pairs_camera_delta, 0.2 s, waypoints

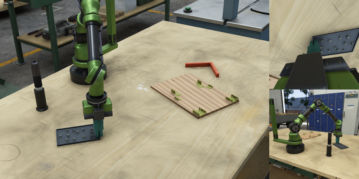R -126 149 1246, 0 88 47, -97 11 -20, 3. Camera 1503, -2 -88 -48

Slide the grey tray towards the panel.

position x=+24 y=-9 z=+11 rotation rx=+0.5 ry=-7.4 rz=-5.3 grip=-2
